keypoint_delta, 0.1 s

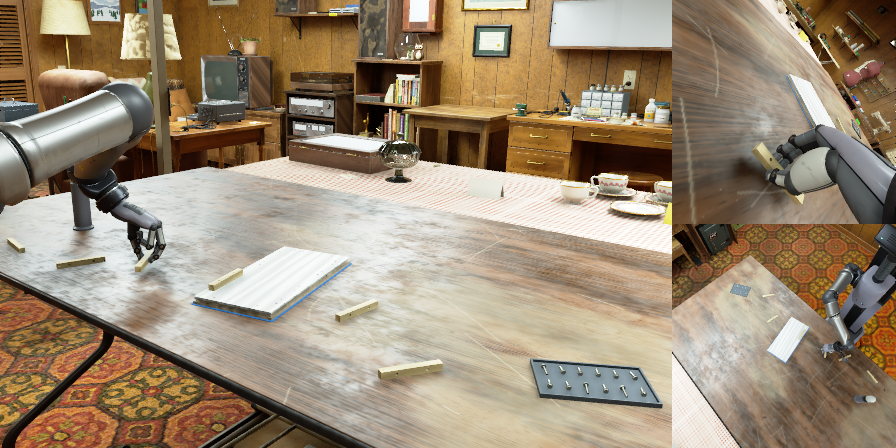R -367 412 1199, 0 100 0, 100 0 0, 7, tips 13 29 105, 20 48 105, 6 48 105, -8 36 47. Base. Camera 438, 0 27 96, 100 -1 0

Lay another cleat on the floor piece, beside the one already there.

R518480484506499495492499502t502512496i499494498m499494497r500500500
